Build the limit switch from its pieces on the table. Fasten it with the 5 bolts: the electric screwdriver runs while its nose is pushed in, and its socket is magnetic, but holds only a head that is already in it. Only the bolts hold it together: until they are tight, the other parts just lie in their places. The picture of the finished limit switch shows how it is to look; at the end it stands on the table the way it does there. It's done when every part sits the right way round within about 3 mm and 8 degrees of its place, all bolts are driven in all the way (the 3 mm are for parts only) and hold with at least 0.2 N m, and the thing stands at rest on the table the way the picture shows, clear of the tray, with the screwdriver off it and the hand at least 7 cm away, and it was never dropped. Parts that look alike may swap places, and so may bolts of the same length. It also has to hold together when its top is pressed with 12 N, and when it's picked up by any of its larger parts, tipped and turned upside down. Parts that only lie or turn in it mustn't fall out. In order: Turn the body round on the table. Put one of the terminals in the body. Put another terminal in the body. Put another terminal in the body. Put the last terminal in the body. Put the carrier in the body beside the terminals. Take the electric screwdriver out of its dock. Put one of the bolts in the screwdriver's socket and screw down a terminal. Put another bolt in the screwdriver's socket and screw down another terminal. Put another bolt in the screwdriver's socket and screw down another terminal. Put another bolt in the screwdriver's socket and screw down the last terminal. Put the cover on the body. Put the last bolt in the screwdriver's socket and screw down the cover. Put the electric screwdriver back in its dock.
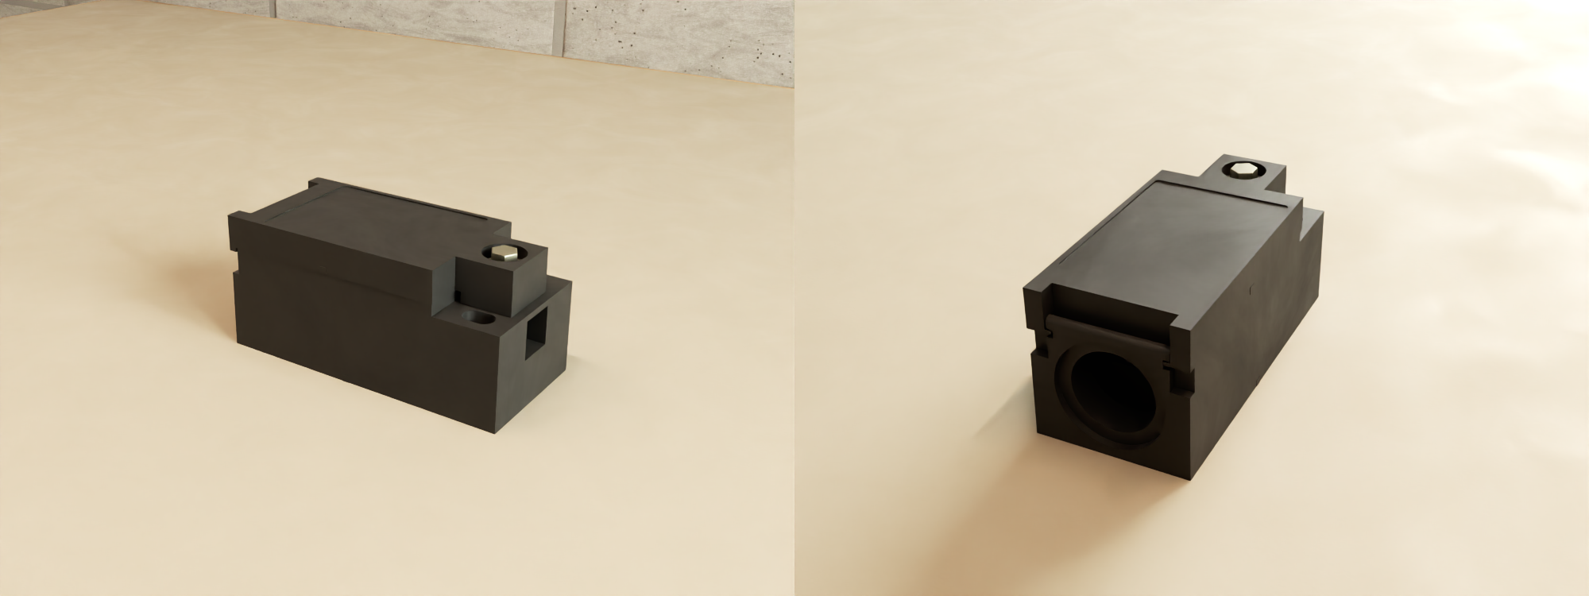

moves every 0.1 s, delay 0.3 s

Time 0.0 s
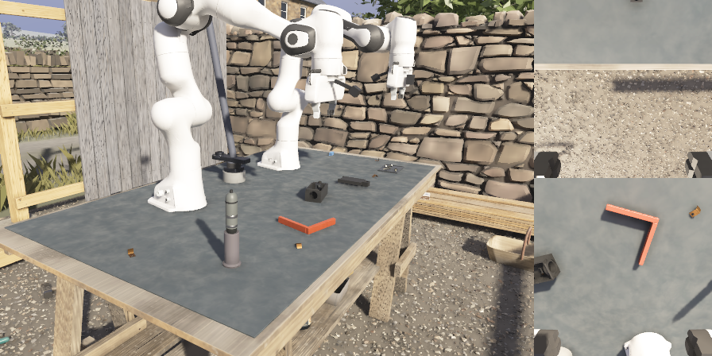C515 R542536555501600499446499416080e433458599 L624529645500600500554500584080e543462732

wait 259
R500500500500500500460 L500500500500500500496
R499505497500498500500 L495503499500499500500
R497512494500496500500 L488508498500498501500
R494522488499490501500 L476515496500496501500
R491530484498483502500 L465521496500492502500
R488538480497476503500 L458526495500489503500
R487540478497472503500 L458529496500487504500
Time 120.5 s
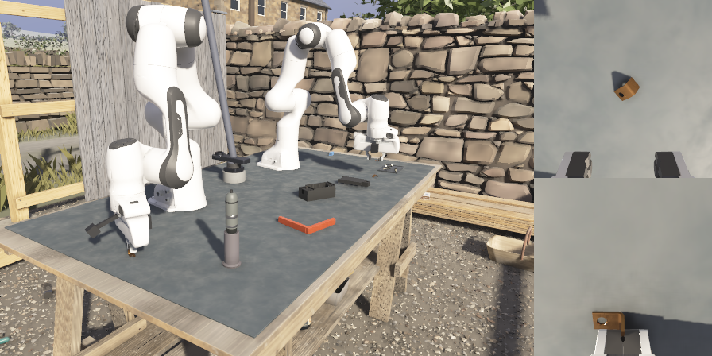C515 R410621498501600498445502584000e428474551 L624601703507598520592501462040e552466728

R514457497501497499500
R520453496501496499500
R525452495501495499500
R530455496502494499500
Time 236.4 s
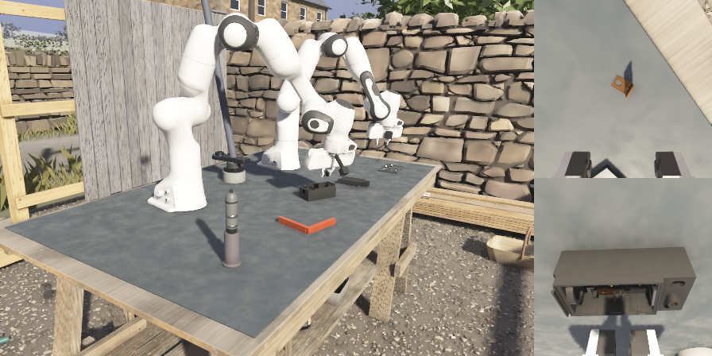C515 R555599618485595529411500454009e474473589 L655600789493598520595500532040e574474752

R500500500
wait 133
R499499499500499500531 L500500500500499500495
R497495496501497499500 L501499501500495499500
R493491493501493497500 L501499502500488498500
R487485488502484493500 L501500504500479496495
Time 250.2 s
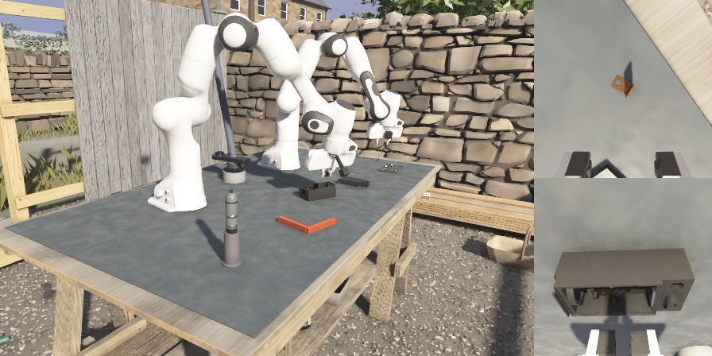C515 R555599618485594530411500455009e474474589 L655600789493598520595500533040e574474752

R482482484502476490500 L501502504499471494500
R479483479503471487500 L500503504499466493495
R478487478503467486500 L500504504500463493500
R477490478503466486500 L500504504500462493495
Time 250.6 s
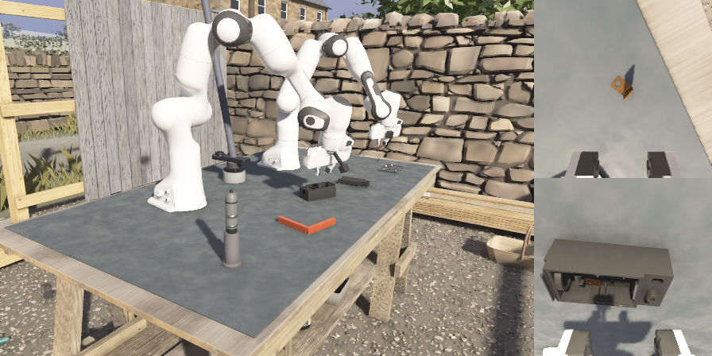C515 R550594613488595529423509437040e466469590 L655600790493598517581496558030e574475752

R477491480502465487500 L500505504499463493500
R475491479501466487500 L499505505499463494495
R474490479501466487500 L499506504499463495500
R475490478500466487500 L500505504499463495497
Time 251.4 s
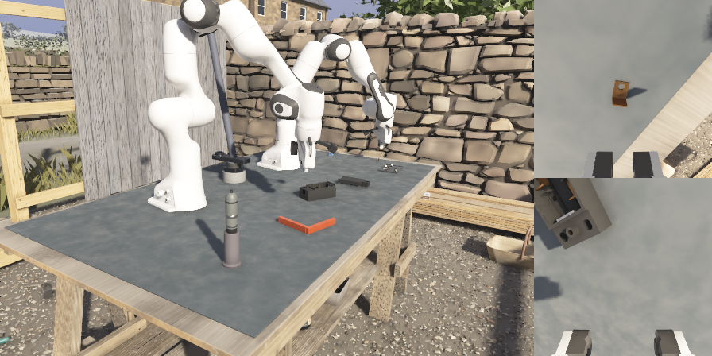C515 R531585597498596527512527404040e446460599 L655604793496599509491490599012e578477750

R475493478498465487500e477499516 L501506502498462497500
R476494478498465488500 L501506501498462498500
R476495476497466488500 L500508502498463498500
R474494475497470490500 L501508501498465498500
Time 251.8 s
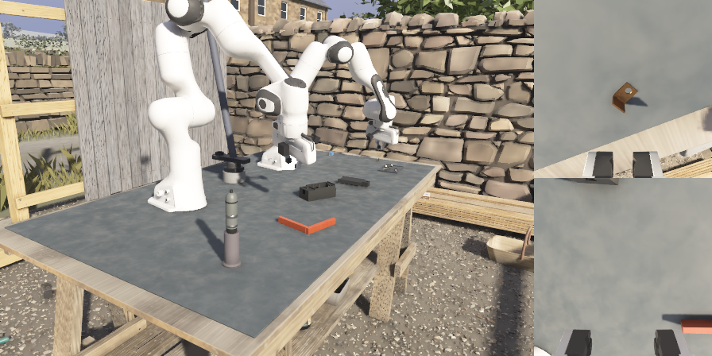C515 R519581587504597525567516427040e432459608 L655607795498600504434495575012e581480747

R473493475497476492500 L501508501499468499500
R476494479498485495500 L500507501499477500500
R482496484499493497500 L500506500499486500500
R491499492500498500500 L499504500499493500500
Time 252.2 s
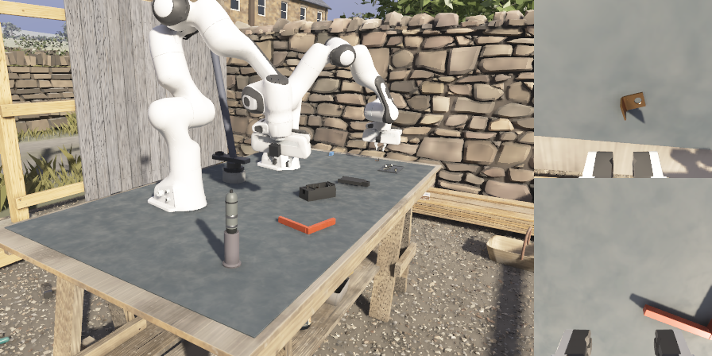C515 R510579578508597524591503459040e425459611 L656610795498600501407498537012e583482746

R497500497
R500501500500500501500
R500500500
hold
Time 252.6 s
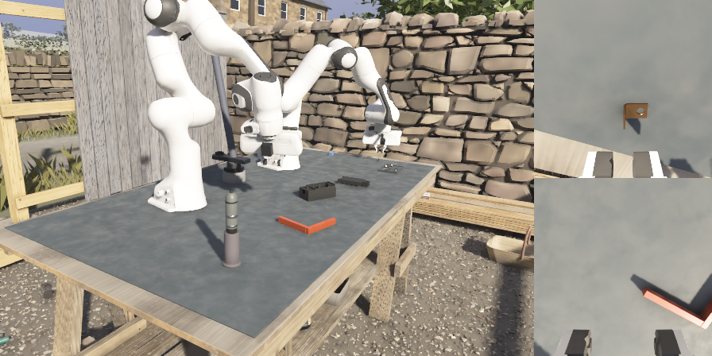C515 R504578572509597524595499469040e420460613 L655612795498600500402498518012e585484745

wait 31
L500503500
L500506500
L499511500
L499514500501499499500
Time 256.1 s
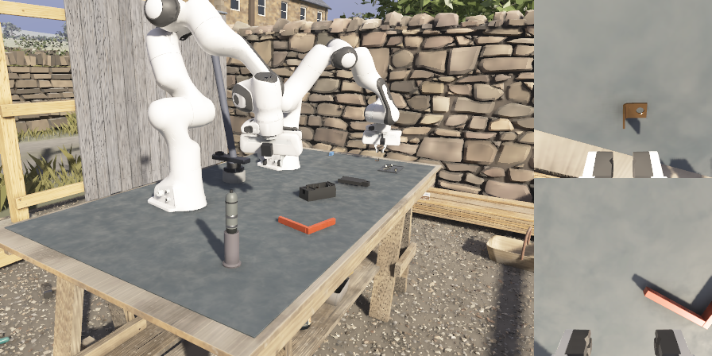C515 R504578572509597524595499469040e420460613 L655612795498600500402498519012e585484745

L498515500
L499512500
L500508500
L500506500
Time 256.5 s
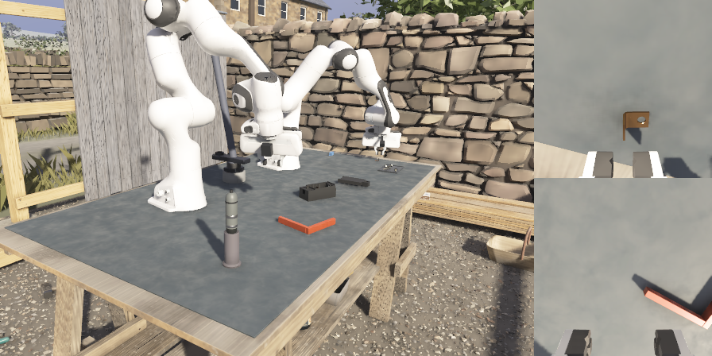C515 R504578572509597524595499469040e420460613 L655616795499600500402499518012e587486745

L500504500
L500503500
L501502499
hold
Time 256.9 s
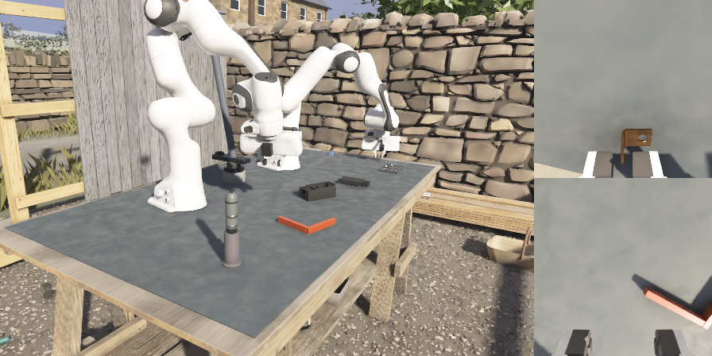C515 R504578572509597524595499469040e420460613 L655620795499600500402499518012e588489745

hold
L500500501500500500497
L500500500500500500497
L500500500500500500505
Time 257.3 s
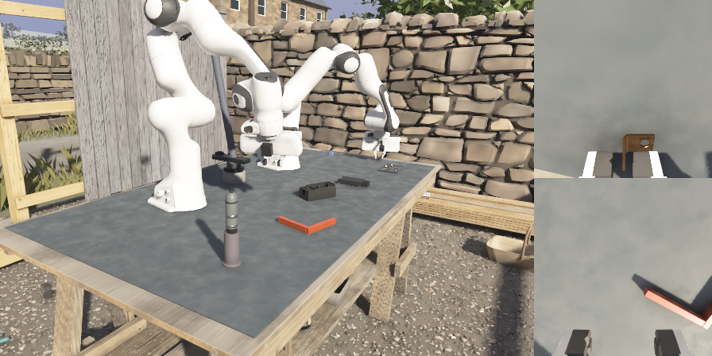C515 R504578572509597524595499469040e420460613 L655621795499600500402499518012e589489745

L500500500500500500505
L500500500500500500505
L500500500500500500505
L500500500500500500505
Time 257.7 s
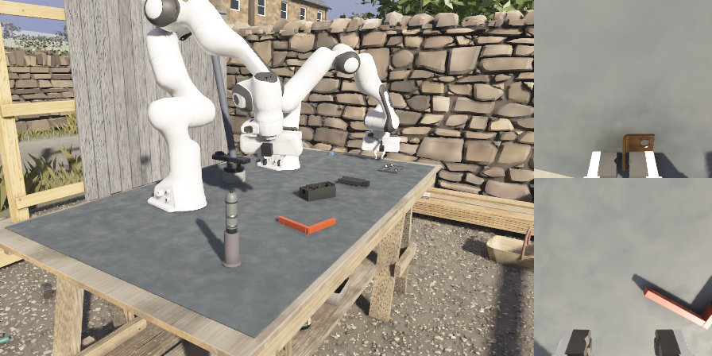C515 R504578572509597524595499469040e420460613 L655621795499600500402499518004e589489745

L500500500500500500505
L500500500500500500490
hold
hold
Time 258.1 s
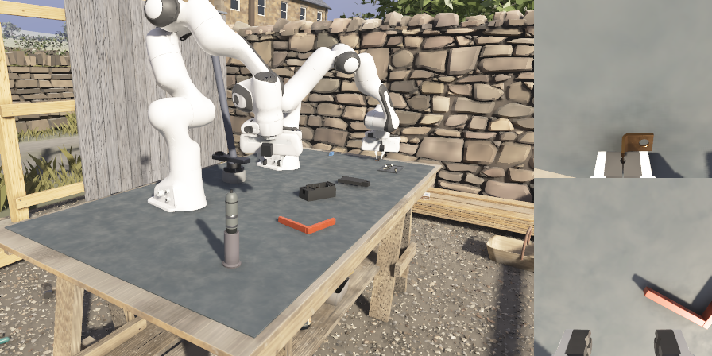C515 R504578572509597524595499469040e420460613 L655621795499600500402499518001e589489745

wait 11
L500497500
L500492498
L498482493
L495473487
L492468479500502500500
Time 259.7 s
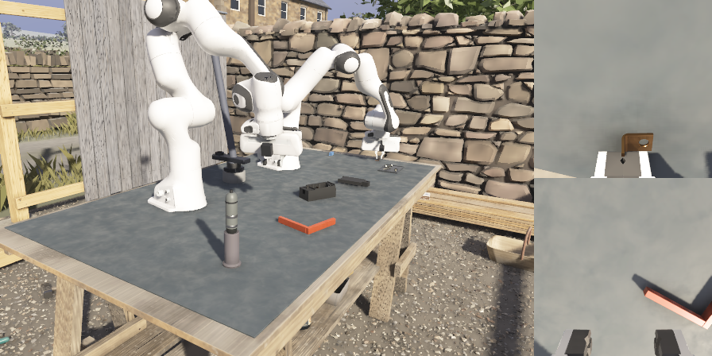C515 R504578572509597524595499469040e420460613 L655620795499600500402499518000e589489745

L490468470500504501500
L487473459500508501500
L484478453500512502500
L481483450500517503500
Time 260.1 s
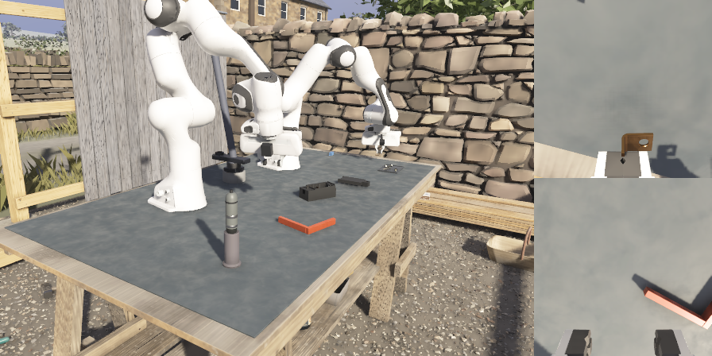C515 R504578572509597524595499469040e420459613 L653611790500600500402500519000e582482743

L481486450499520503500
L480488449499522503500
L480489448499522503500
L481490449499523503500
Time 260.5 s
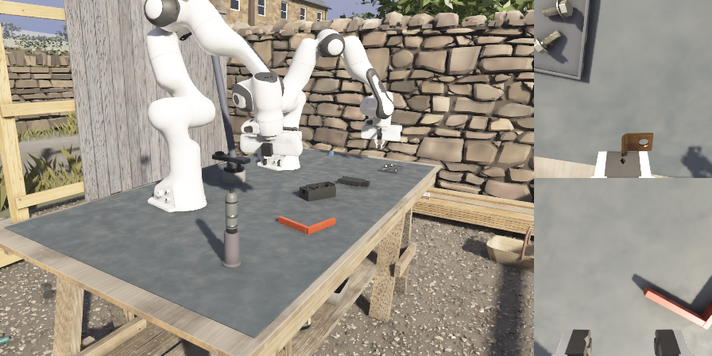C515 R504578572509597524595499469040e420459613 L646600770497600501408497538000e565470739

L481492451498523504500
L480493451498523504500
L479493451498523503500
L478496451497523503500
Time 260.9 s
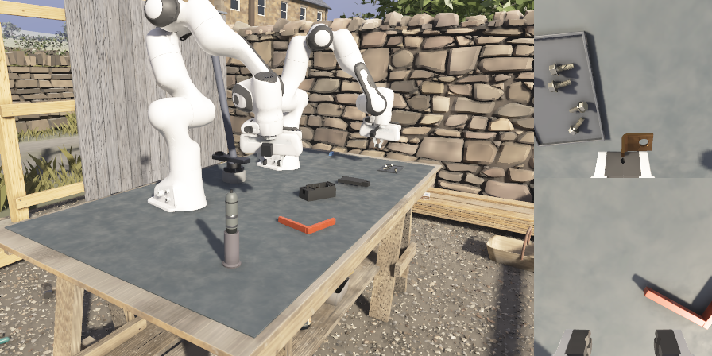C515 R504578572509597524595499469040e420459613 L639596751494600501422495562000e557466740

L477498452497522503500
L475500452497522503500
L474499452497522503500
L472499452497523503500
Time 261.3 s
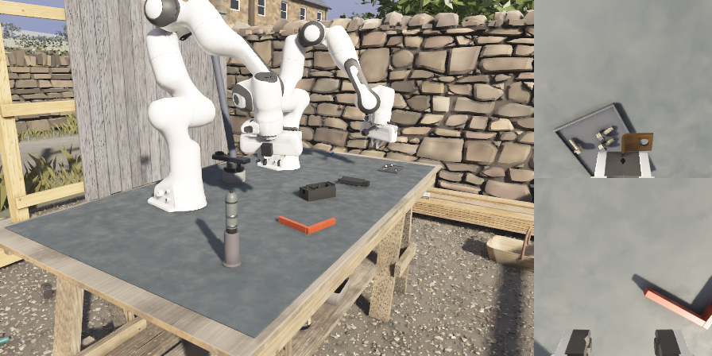C515 R504578572509597524595499469040e420459613 L631593731490600501447494585000e551463741

L471497454496523503500
L469498455496522503500
L467499455496522503500
L465501454496522503500
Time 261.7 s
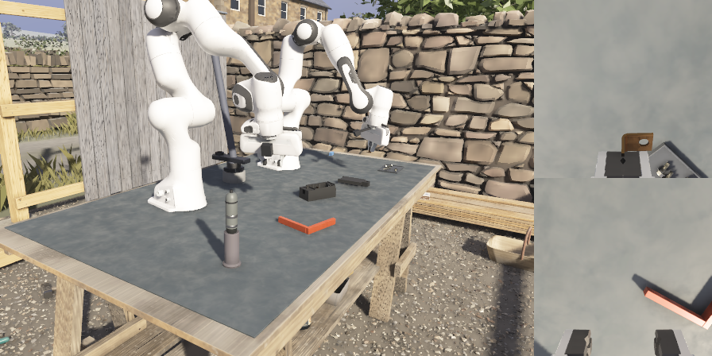C515 R504578572509597524595499469040e420459613 L620593711486599501478496597000e547462739

L465502454495522503500
L465504455495522503500
L465504456495522503500
L464503457495522503500
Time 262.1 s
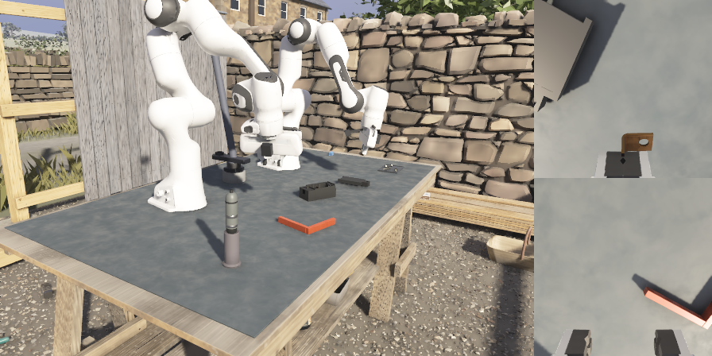C515 R504578572509597524595499469040e420460613 L606593692483598501510501599000e543461737

L463502458495522503500
L461501460495522503500
L460501462494522503500
L460502463494522503500
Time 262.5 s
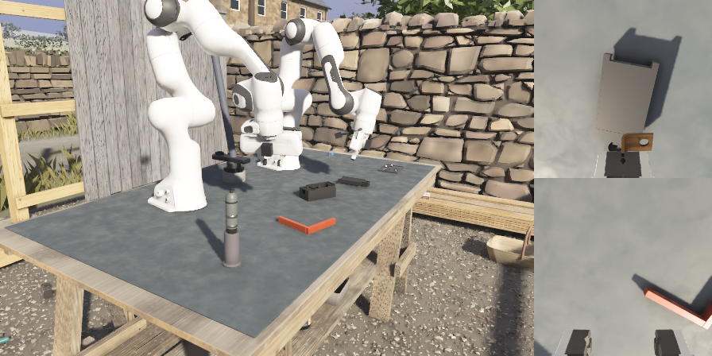C515 R504578572509597524595499469040e420460613 L592594674479598500541509591000e541462731

L461503464494521503500
L462505465494519503500
L462506465495516502500e493507480
L461509466496512501500
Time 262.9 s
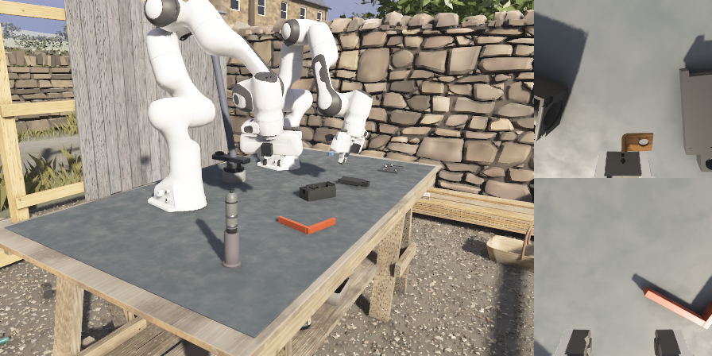C515 R504578572509597524595499469040e420460613 L575595657475597500567517572000e539463726

L461512467497508501500
L464517469498505501500
L467519471
L475517477
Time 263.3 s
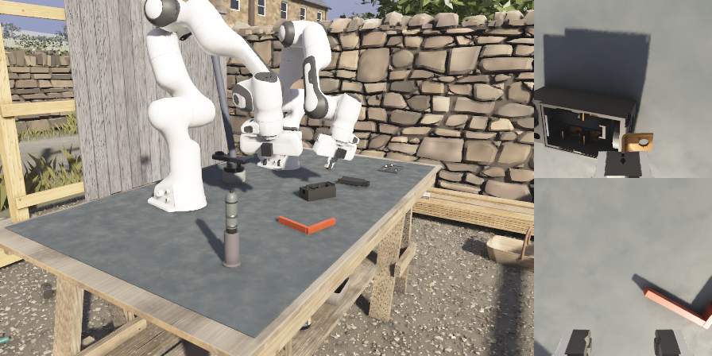C515 R504578572509597524595499469040e420460613 L559598643472596500582523552000e537466718

L484513483
L493507491
L498503497
hold
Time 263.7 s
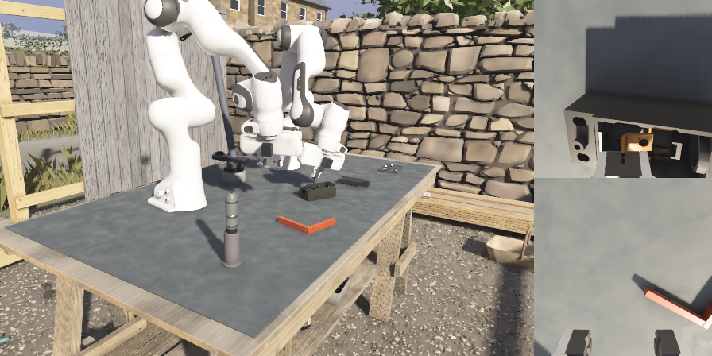C515 R504578572509597524595499469040e420460613 L546605631471596501584525548000e535471707

hold
hold
hold
hold
hold
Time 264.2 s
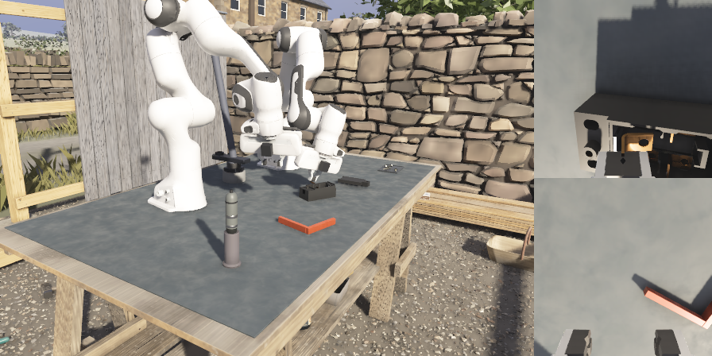C515 R504578572509597524595499469040e420460613 L544607629471596500584525548000e535473705

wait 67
L501501499
L503503499
L505506499
L505508499
L503510499
L501509500
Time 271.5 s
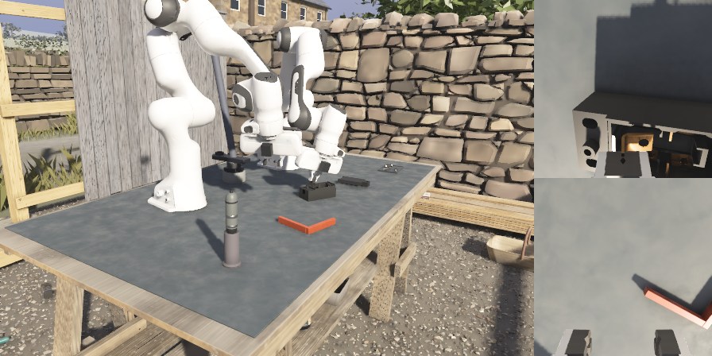C515 R504578572509597524595499469040e420460613 L544607629471596500584525548000e535473705

L500508500
L500506500
L500505501
L501506501
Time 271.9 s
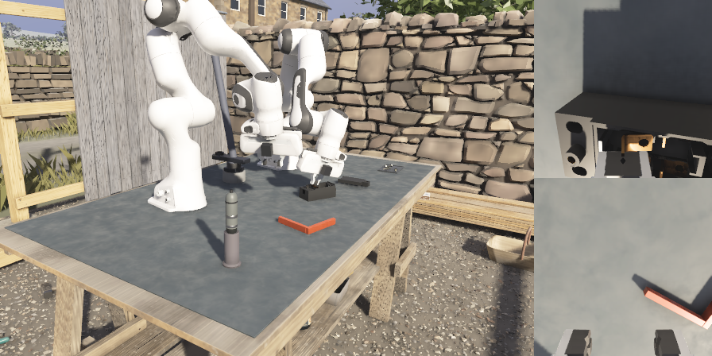C515 R504578572509597524595499469040e420460613 L546611628471596500584525548000e537475702

L501506502
L501506502
L501507501
L501508501
